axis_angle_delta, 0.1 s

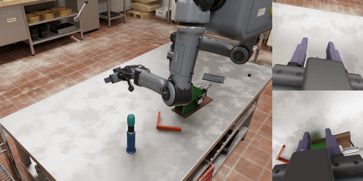R 420 -138 935, 0 0 -100, -8 -100 0, 36. L 539 261 952, 85 7 -52, 8 -100 0, 46. Base. Camera -460 904 1616, 65 -54 -53, -64 -77 1

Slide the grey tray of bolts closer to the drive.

right position: -0.1 0.0 0.0
left position: -0.2 0.0 -0.1; rotation: -0.24 0.96 -0.16 0.1
base: 4.3 0.6 -0.6
